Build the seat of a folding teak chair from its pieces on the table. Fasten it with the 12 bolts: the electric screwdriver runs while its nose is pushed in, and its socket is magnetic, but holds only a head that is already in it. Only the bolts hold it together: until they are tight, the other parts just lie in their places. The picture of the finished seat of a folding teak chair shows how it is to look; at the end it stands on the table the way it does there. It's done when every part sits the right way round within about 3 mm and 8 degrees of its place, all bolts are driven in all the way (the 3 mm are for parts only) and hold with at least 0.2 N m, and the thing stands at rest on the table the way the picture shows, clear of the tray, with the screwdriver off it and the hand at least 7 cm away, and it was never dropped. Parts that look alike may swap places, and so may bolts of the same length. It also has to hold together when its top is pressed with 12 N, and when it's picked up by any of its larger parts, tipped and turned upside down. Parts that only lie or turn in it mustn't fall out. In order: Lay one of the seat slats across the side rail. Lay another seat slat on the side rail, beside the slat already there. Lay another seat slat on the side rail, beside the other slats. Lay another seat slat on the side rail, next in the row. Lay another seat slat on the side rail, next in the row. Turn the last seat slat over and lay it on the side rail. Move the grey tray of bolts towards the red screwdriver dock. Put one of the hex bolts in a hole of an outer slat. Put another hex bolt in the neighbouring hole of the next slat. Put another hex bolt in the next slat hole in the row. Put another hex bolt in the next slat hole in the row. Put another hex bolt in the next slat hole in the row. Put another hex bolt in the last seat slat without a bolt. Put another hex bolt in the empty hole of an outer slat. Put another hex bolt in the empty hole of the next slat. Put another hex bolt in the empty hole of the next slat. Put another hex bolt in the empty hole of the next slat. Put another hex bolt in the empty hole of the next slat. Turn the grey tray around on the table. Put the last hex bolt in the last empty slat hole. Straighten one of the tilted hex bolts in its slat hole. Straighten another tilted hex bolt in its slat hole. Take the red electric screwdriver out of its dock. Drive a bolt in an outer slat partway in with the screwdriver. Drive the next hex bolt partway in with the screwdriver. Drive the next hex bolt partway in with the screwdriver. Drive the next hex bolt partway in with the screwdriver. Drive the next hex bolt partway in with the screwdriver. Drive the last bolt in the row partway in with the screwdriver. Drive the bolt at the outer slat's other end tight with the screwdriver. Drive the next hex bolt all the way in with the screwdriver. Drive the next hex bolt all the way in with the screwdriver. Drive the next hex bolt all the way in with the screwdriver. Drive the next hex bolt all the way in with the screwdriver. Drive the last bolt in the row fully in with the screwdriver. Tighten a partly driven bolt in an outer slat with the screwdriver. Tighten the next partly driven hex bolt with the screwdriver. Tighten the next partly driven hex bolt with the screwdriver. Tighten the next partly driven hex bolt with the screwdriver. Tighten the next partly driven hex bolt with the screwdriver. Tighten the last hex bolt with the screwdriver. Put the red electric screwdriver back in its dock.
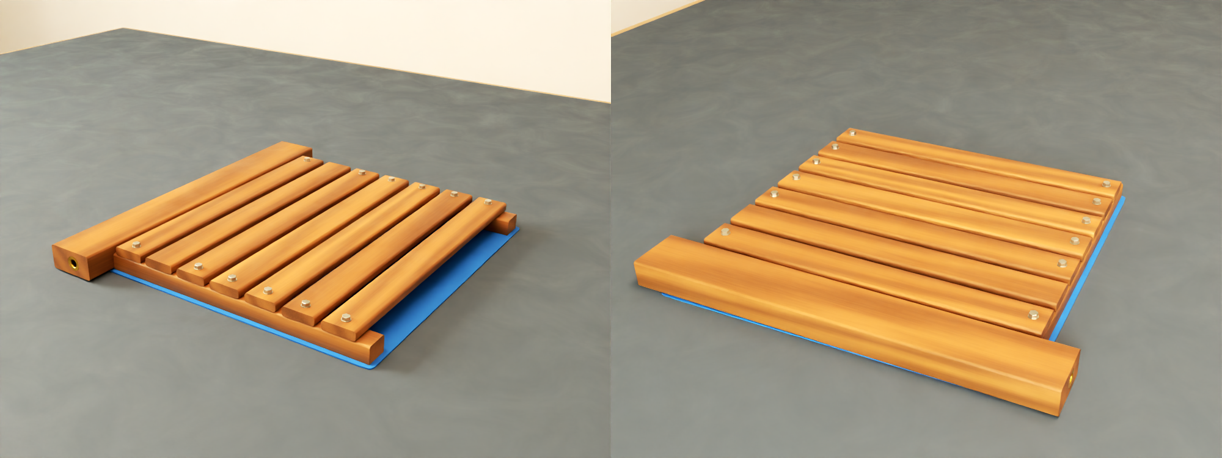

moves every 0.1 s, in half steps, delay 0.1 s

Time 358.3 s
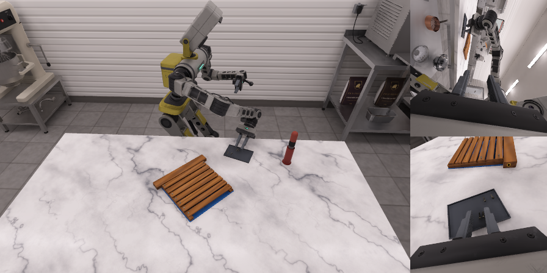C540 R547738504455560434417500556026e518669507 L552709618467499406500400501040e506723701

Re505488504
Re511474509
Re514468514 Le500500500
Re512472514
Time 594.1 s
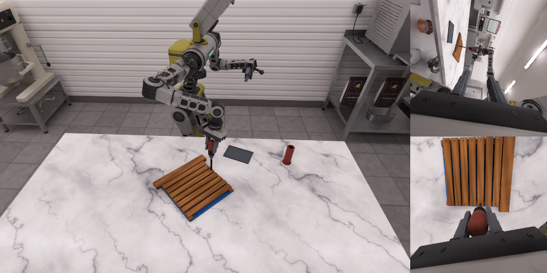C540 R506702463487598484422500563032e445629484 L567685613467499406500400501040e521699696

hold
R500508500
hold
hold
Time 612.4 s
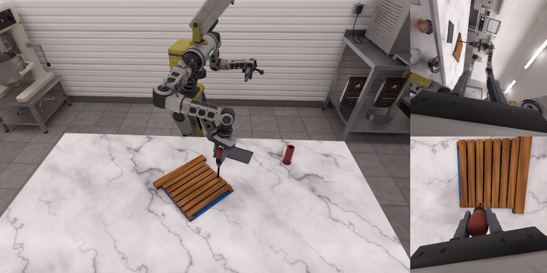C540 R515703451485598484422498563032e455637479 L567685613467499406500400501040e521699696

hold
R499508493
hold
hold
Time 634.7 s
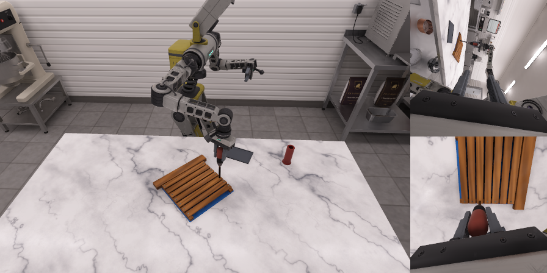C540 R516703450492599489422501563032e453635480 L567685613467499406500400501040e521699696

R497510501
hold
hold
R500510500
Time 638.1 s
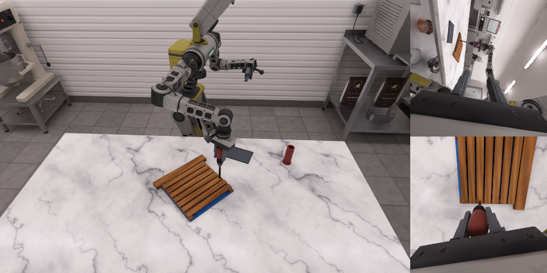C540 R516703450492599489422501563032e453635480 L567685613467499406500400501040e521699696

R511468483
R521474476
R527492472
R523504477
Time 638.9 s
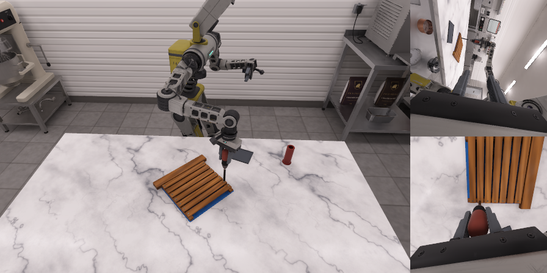C540 R521700444492599489422501563032e459639478 L567685613467499406500400501040e522699697

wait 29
R499500502
R497504503
R497504503
R497502501
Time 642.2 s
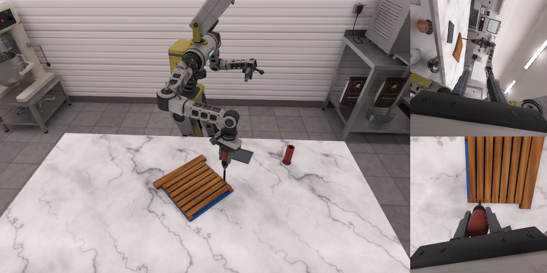C540 R521701444492599489422501563032e459639478 L567685613467499406500400501040e521699696

R500502500
R500502500
hold
hold
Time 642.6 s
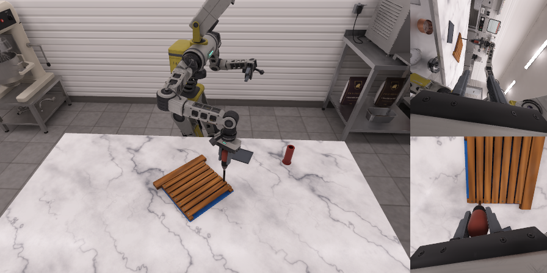C540 R521702444492599489422501563032e459639478 L567685613467499406500400501040e521699696

hold
hold
hold
hold
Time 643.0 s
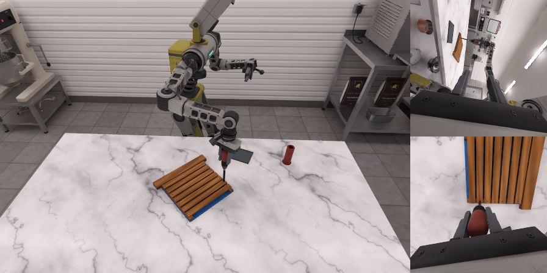C540 R521702444492599489422501563032e459639478 L567685613467499406500400501040e521699696

hold
R500502500
R500506500
R499508502
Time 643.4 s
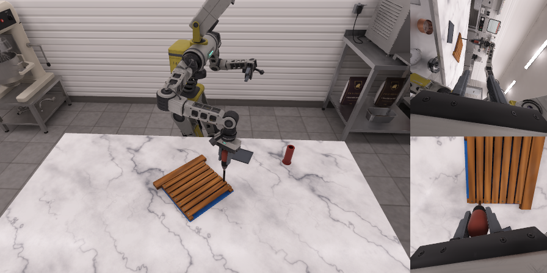C540 R521702444492599489422501563032e459639478 L567685613467499406500400501040e521699696

R500510500
R500508500
hold
R499508502
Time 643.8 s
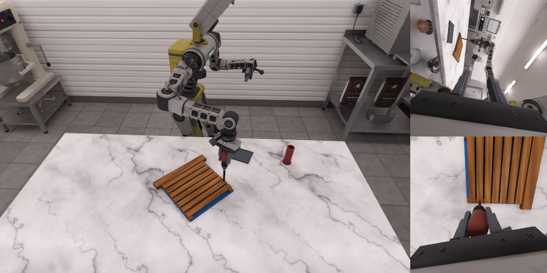C540 R521702444492599488422501563032e459639478 L567685613467499406500400501040e521699696

R499508502
hold
R500508500
hold
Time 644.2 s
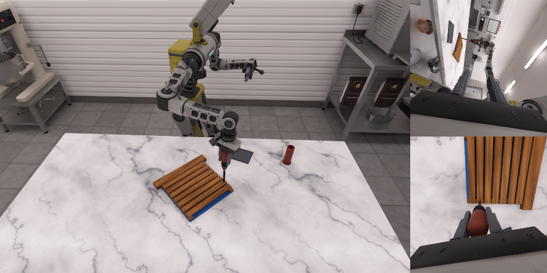C540 R521703444492599488422501563032e459639478 L567685613467499406500400501040e521699696

R499508502
R499508502
hold
R500510500
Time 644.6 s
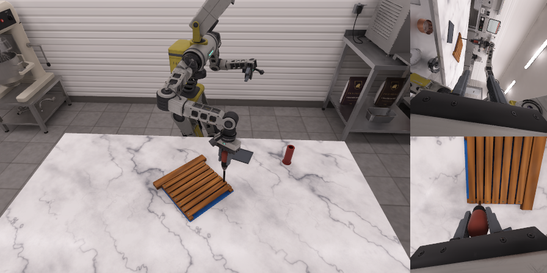C540 R521703444492599488422501563032e459639478 L567685613467499406500400501040e521699696

hold
hold
hold
hold
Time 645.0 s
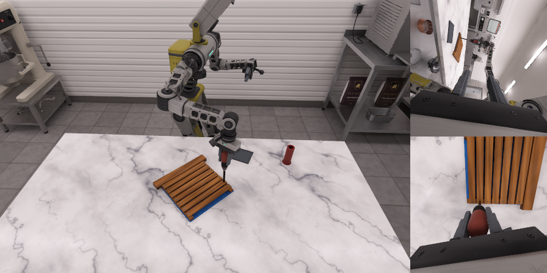C540 R521703444492599488422501563032e459639478 L567685613467499406500400501040e521699696

hold
hold
hold
hold
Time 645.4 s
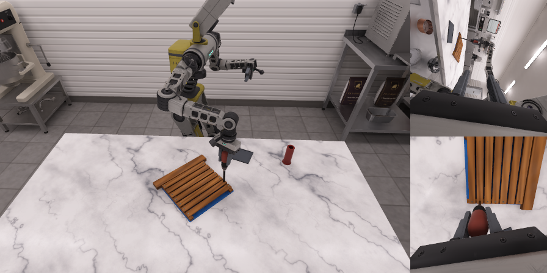C540 R521703444492599488422501563032e459639478 L567685613467499406500400501040e521699696

hold
R499508502
hold
hold
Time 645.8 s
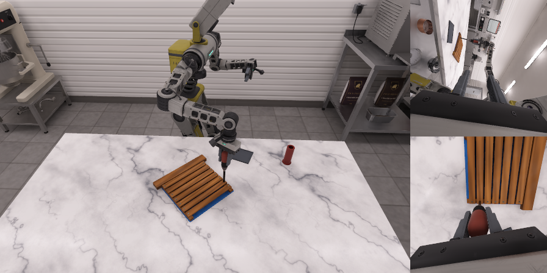C540 R521703444492599488422501563032e459639478 L567685613467499406500400501040e521699696

hold
R499510502
hold
hold
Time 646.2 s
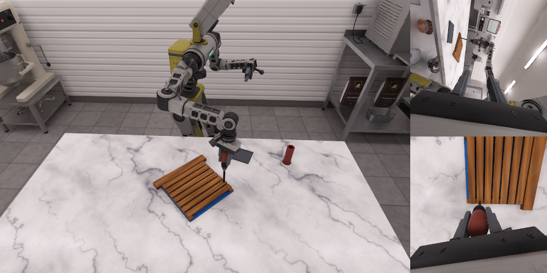C540 R521704444492599488422501563032e459639478 L567685613467499406500400501040e521699696

hold
hold
hold
hold
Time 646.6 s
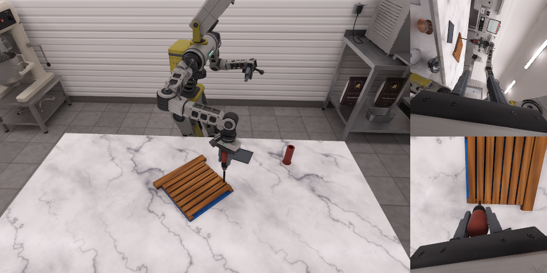C540 R521704444492599488421501562032e459639478 L567685613467499406500400501040e521699696

R500502500
R499488502
R501478498
R509468489
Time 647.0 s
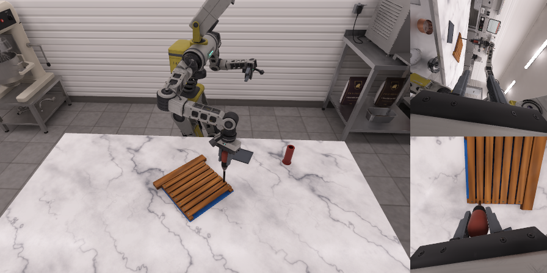C540 R521703444492599488422501563032e459639478 L567685613467499406500400501040e521699697

R519474480
R524490473
R522500474
R513506484
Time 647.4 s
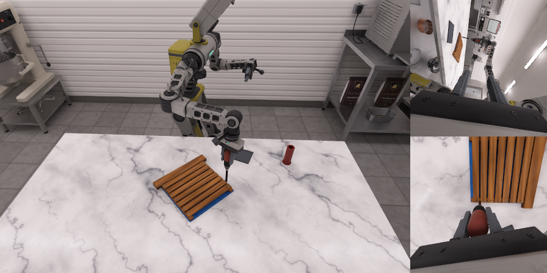C540 R524699440492599489422500563032e464642477 L567685613467499406500400501040e521699697

R507506494
R503504499
hold
hold
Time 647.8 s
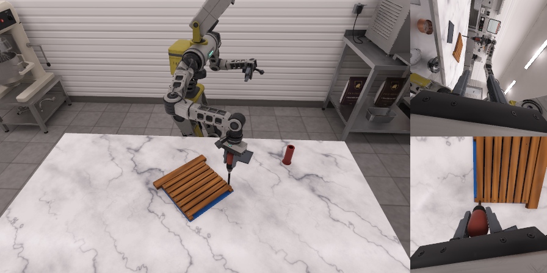C540 R526700438492599489422501563032e466643477 L567685613467499406500400501040e521699697

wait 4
R500500500
R498506499
R498510499
R498506499
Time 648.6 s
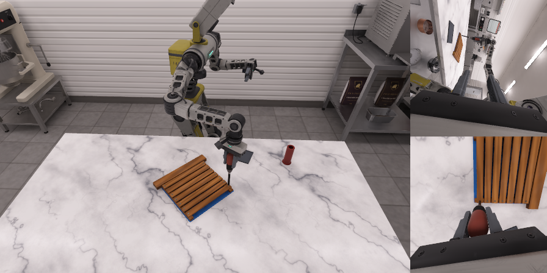C540 R526701438492599489422501563032e466643477 L567685613467499406500400501040e521699696

R499502502
hold
hold
hold
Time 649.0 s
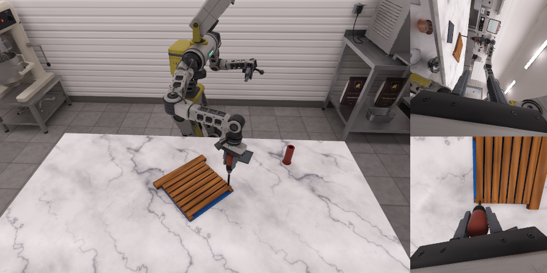C540 R526702438492599489422501563032e466644477 L567685613467499406500400501040e521699696

hold
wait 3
R500502500
R500506500
R500508500
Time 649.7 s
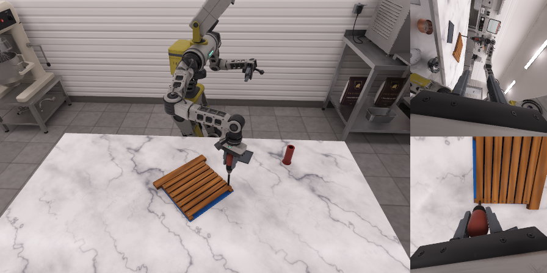C540 R526702438492599489422501563032e466644477 L567685613467499406500400501040e521699696

hold
R500508500
hold
R500508500
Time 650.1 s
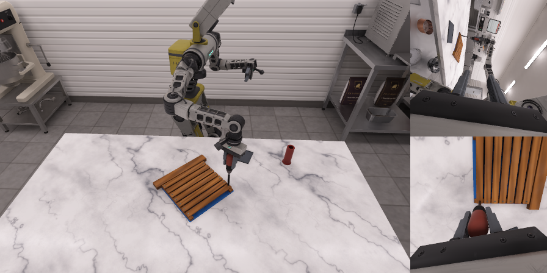C540 R526702438492599488422501563032e466644477 L567685613467499406500400501040e521699696

hold
hold
R500508500
hold
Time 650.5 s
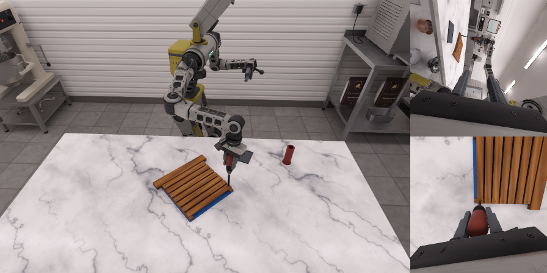C540 R526703438492599488422501563032e466644477 L567685613467499406500400501040e521699696

hold
R500508500
hold
R499510502
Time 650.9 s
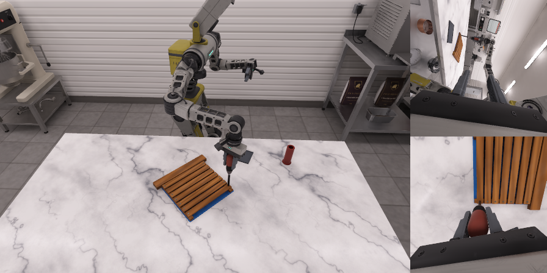C540 R526703438492599488422501563032e466644477 L567685613467499406500400501040e521699696

hold
hold
hold
hold
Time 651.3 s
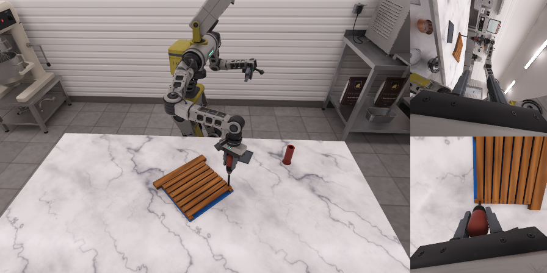C540 R526703438492599488422501563032e466644477 L567685613467499406500400501040e521699696

hold
hold
hold
hold
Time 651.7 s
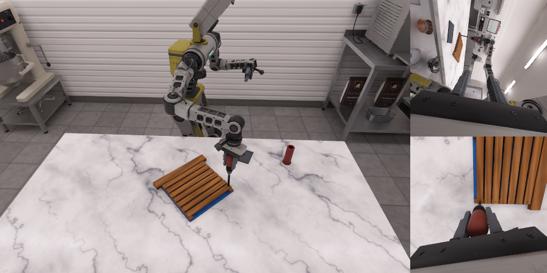C540 R526703438492599488422501563032e466644477 L567685613467499406500400501040e521699696

hold
R500508500
hold
R500510500
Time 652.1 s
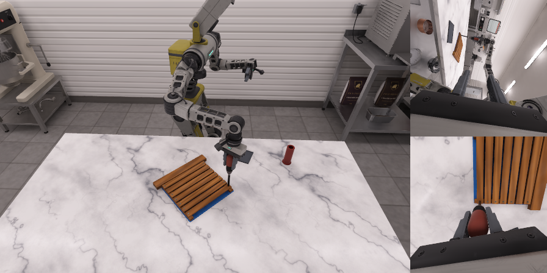C540 R526703438492599488422501563032e466644477 L567685613467499406500400501040e521699696

hold
hold
hold
hold
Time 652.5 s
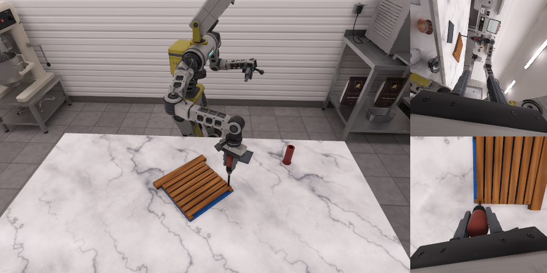C540 R526704438492599488422501563032e466644477 L567685613467499406500400501040e521699696

R499510502
hold
hold
hold
